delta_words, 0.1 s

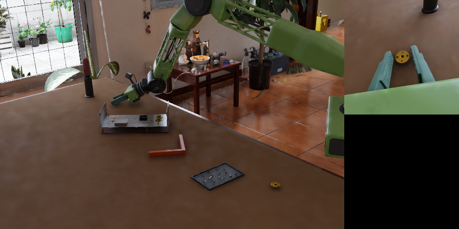R -314 712 1863, -90 42 11, 12 0 99, 39. Base. Camera 725, -2 39 92, 100 4 0

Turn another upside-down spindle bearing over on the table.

R down 2 B500500500
